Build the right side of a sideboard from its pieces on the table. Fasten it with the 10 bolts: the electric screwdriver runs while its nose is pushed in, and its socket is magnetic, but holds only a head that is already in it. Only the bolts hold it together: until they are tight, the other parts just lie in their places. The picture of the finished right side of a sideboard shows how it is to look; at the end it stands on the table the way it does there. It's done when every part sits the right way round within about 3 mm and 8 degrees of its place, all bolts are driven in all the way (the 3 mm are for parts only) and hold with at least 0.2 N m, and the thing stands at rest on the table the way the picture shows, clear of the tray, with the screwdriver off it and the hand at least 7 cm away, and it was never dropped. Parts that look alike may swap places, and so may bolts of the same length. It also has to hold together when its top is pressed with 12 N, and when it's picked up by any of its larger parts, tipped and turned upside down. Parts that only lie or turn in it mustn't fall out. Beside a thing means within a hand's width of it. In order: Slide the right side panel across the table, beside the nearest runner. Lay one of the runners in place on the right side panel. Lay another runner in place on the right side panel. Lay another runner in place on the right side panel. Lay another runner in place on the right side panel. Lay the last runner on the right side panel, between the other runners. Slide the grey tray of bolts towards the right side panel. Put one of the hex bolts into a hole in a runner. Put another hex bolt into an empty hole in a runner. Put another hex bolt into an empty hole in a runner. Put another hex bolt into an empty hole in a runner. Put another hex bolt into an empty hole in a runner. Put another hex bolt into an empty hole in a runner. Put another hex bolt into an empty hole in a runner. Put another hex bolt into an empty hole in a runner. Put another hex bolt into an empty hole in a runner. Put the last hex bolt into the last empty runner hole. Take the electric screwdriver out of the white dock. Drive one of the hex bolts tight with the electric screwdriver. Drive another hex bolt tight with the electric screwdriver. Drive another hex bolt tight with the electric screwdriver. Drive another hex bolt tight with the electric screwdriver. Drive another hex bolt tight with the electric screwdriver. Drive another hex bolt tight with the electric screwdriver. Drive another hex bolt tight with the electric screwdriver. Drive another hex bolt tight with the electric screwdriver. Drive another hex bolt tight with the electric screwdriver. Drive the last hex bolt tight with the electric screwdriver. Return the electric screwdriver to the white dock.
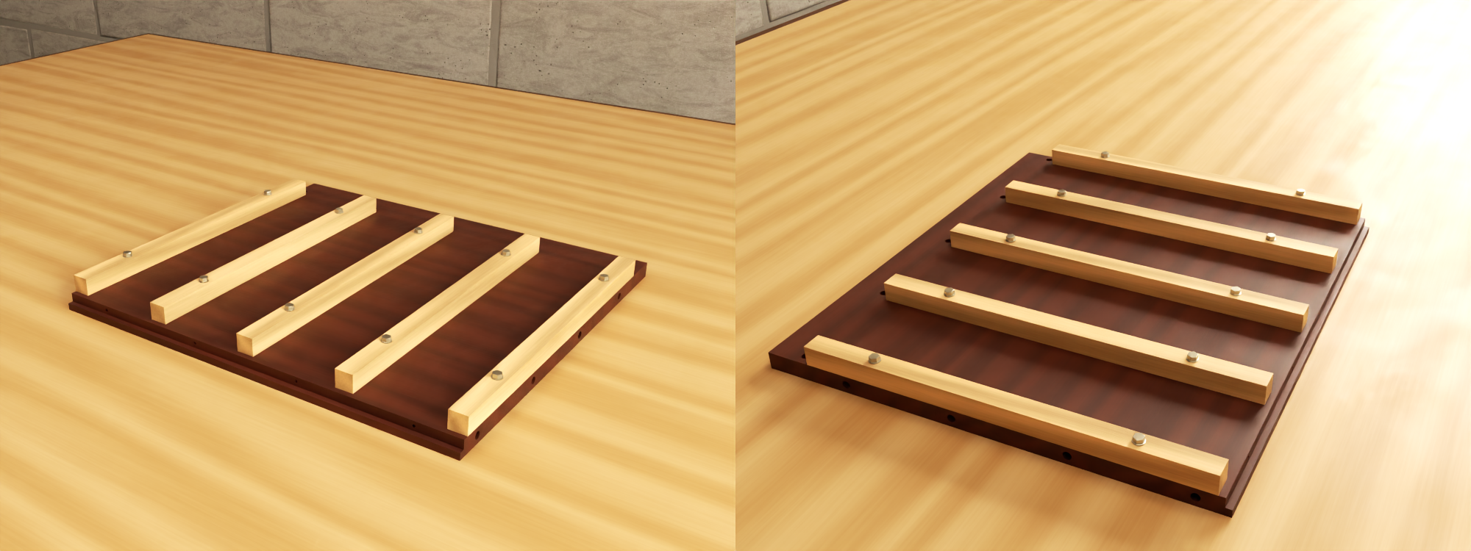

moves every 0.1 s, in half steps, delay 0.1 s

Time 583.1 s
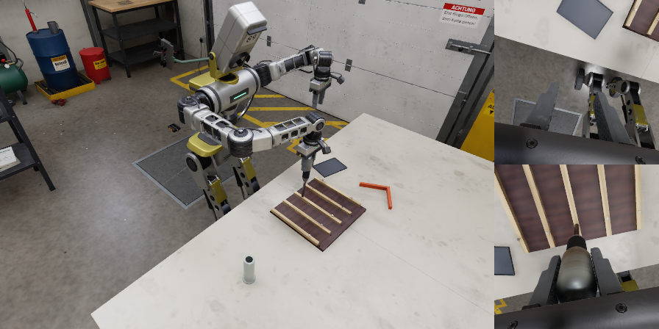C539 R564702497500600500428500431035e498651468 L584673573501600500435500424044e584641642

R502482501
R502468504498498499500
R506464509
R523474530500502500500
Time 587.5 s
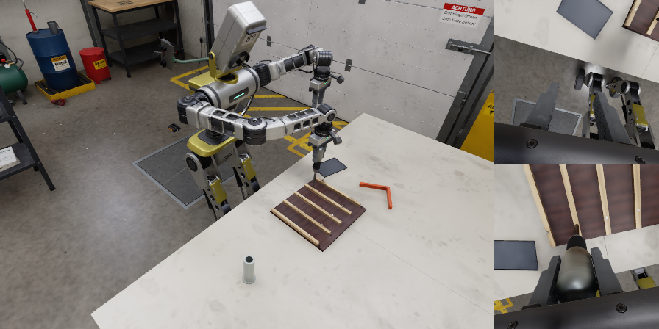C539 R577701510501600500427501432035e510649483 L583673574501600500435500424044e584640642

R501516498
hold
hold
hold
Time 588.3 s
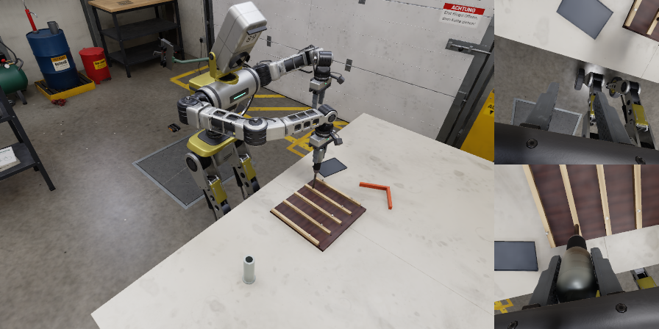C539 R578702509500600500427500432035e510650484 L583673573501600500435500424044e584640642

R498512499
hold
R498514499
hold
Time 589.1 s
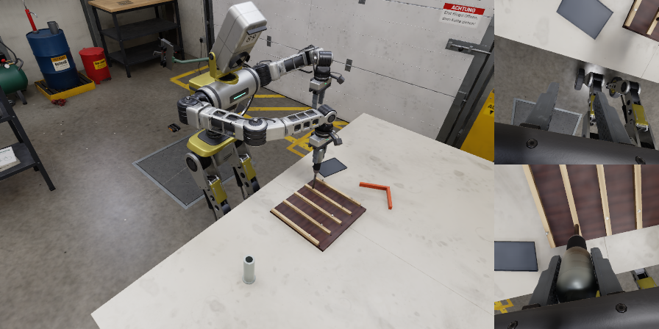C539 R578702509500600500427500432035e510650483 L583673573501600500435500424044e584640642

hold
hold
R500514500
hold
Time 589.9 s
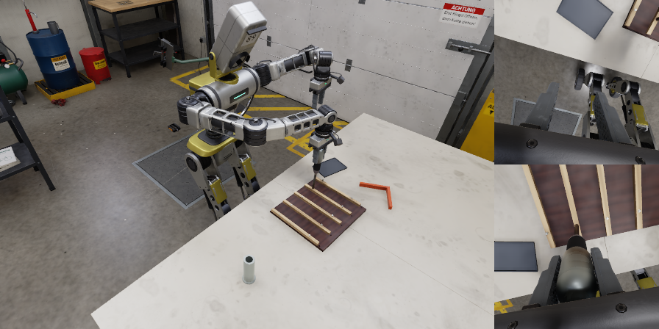C539 R578703509500600500427500432035e510650484 L583673573501600500435500424044e584640642

hold
hold
hold
hold
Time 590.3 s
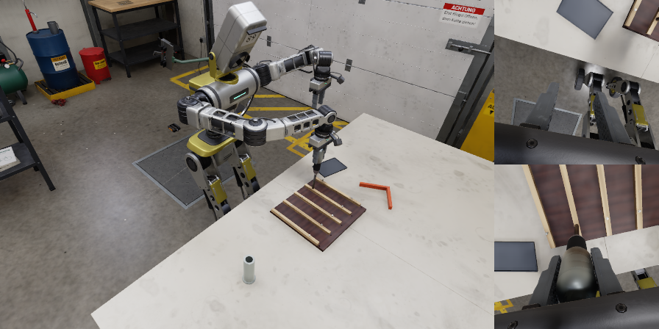C539 R578703509500600500427500432035e510650484 L583673573501600500435500424044e584640642

hold
R498514499
hold
hold
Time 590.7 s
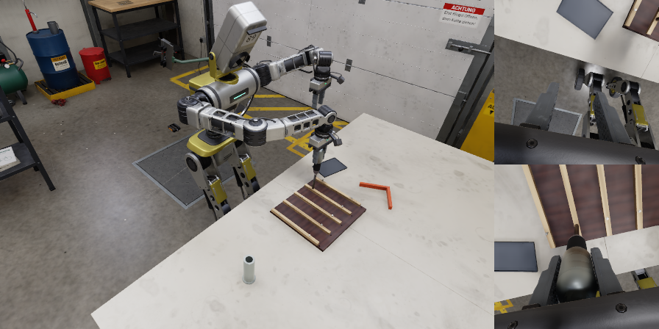C539 R578703509500600500427500432035e510650483 L583673573501600500435500424044e584640642

R498514499
hold
R498514499
hold
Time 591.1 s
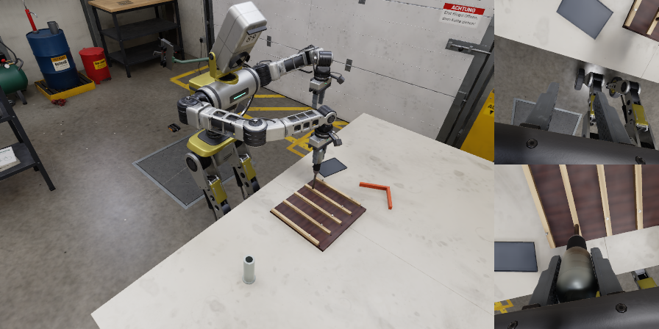C539 R577703509501600500427500432035e510650483 L583673573501600500435500424044e584640642

R498514499
hold
R498516499
hold
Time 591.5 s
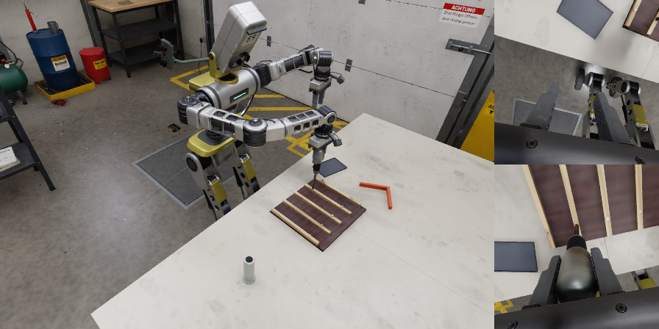C539 R577703509501600500427500432035e510650483 L583673573501600500435500424044e584640642

hold
hold
hold
hold
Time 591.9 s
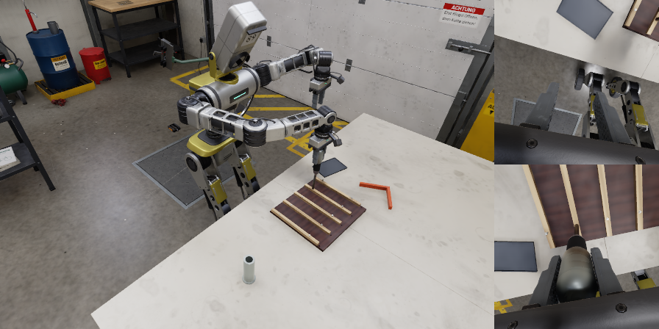C539 R577703509501600500427500432035e510650483 L583673573501600500435500424044e584640642

hold
hold
hold
hold
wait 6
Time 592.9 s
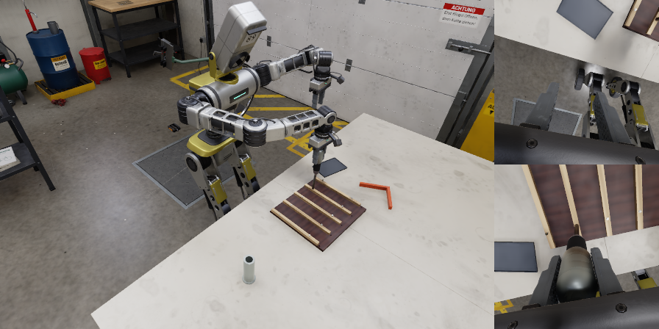C539 R577703509501600500427500432035e510650483 L583673573501600500435500424044e584640642

hold
hold
hold
hold
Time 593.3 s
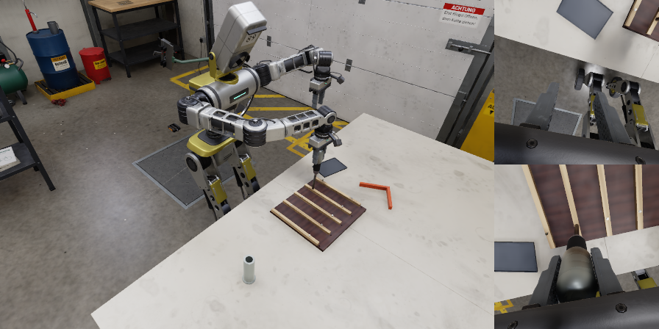C539 R577703509501600500427500432035e510650483 L583673573501600500435500424044e584640642

hold
hold
hold
hold
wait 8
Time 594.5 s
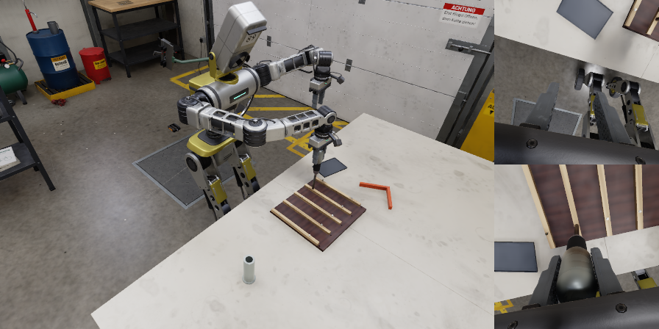C539 R577703509501600500427500432035e510650483 L583673573501600500435500424044e584640642

hold
hold
hold
hold
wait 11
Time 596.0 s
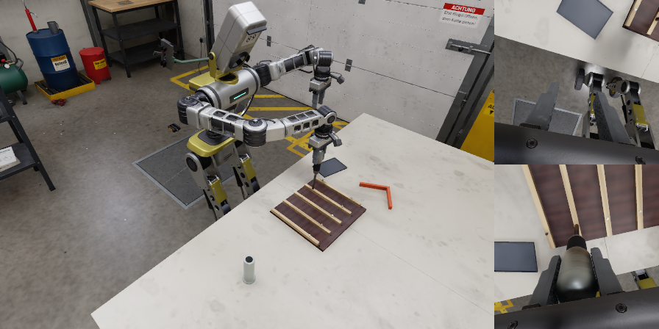C539 R577703509501600500427500432035e510650483 L583673573501600500435500424044e584640642

hold
R500510500
R503500499
R502496501500496500500
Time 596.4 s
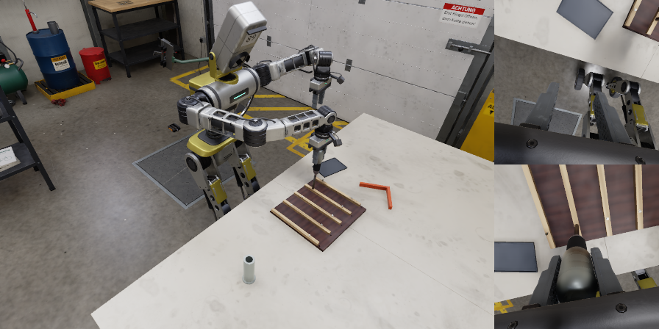C539 R578703509500600500427500432035e510650483 L583673573501600500435500424044e584640642

R500498500500490500500
R500494500500492500500
R502486501500496500500
R500474500
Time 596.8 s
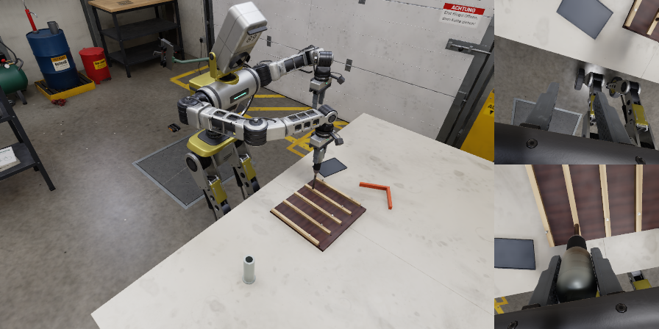C539 R578701509500600500430500428035e510649484 L584673573500600500435500424044e584641642

R498464499500498500500
R483470482500478500500
R466482461500450500500
R451488444500428500500
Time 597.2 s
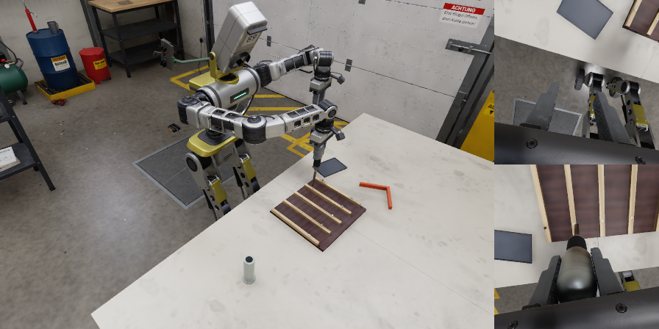C539 R575696507500600499440500420035e509647482 L584673573500600500435500424044e584640642

R442492435502416501500
R439494433502410501500
R437494432500410500500
R438492430500410500500
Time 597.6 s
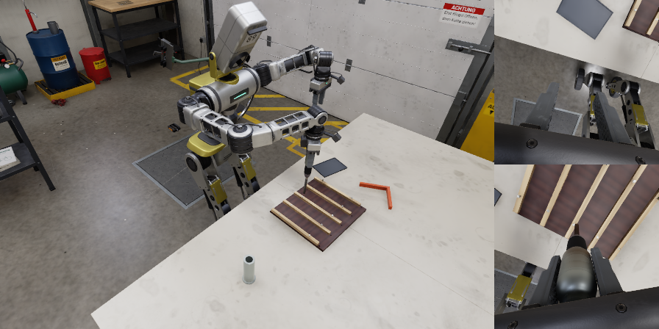C539 R563694492500600500499500400035e498647468 L584673573500600500435500424044e584640642

R436492429500410500500
R437492432500410500500
R437492432499410502500
R438492430501408503500
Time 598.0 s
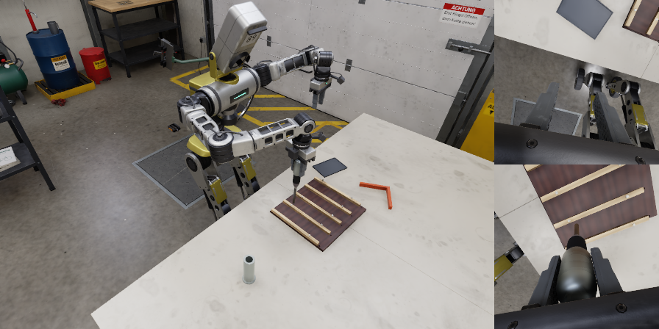C539 R549693477501600500562500422035e482647457 L584673573500600500435500424044e584640642

R441492430502408501500
R443492434500414500500
R444490439500420500500
R454490453500436500500
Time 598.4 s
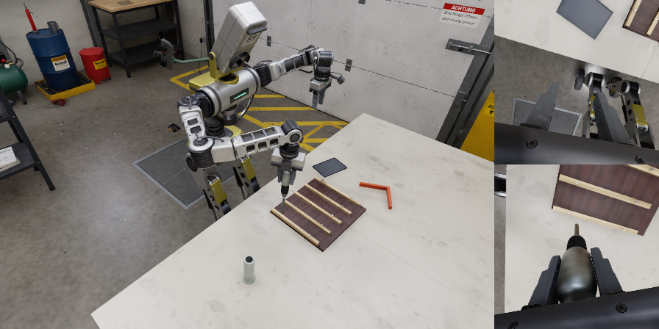C539 R537692462500600500597500477035e468647451 L584673573500600500435500424044e584640642

R469494467500456500500
R483498482499476502500
R494498494500490500500
R498498499500498500500
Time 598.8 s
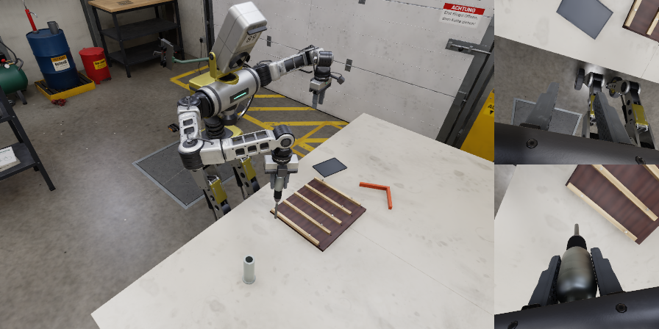C539 R531691455500600501600500506035e460648449 L584673573500600500435500424044e584640642

hold
hold
R502498501
hold
R503498502 L499500504 B500500506
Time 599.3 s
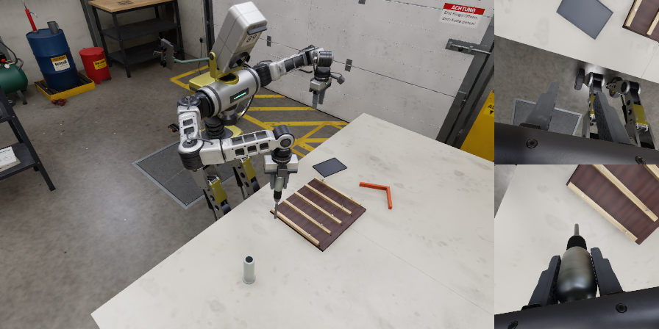C539 R531691456499600501600501506035e460648449 L584673573501600500435500424044e584640642

R513498506500496500500 L499500512500496500500 B500500517
R528498516500492500500 L500500526500492500500 B500500530
R538498523498492499500 L499500538500490500500 B500500542
R539498524498490499500 L497500541500490500500 B500500552
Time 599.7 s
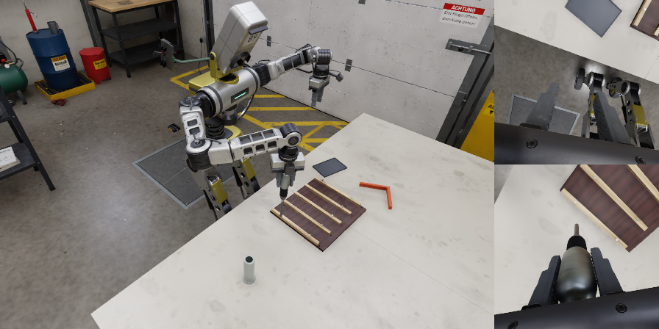C539 R539691460499600501599501514035e469648449 L583673581501600500441501419044e579641650

R537496524500490500500 L495500537500492500500 B500500560
R531496525500492500500 L493500532500492500500 B500500567
R523498523500494500500 L494500527500492500500 B500500572
R517498518500494500500 L493500522500494500500 B500500575
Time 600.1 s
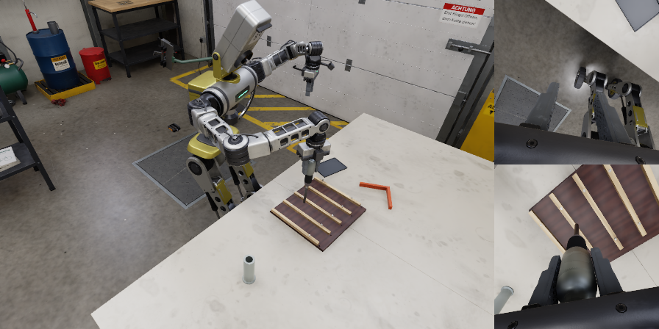C539 R565691480499600500593501537035e499647455 L578673608501600500462500407044e558644673

R512498515 L493500514502496501500 B500500576
L496500507 B500500575
R500498500 L500500500500500500500 B500500571
R496498492 L502498494500502500500 B500500565
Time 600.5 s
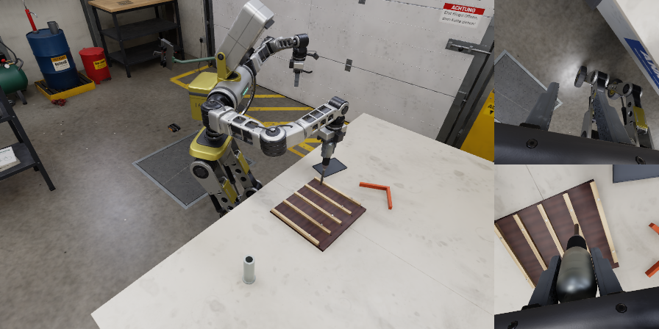C539 R586691507499600500580501560035e528647467 L565673634500600501488501401044e530645691

R493498486501502498500 L508498488500504500500 B500500558
R488498478500506500500 L513500484500506500500 B500500550
R487498470500508500500 L516500479500506500500 B500500539
R484498466500508500500 L521500476500508500500 B500500527
